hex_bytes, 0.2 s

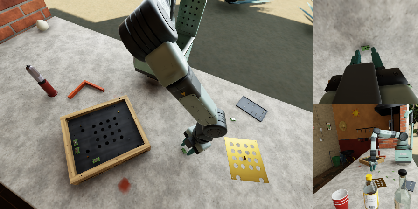R 176 618 177, -15 99 -9, -46 1 89, 34. Camera 644, 5 84 54, 100 -6 0

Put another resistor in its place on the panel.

7F87F982C8027FF7F6A2F
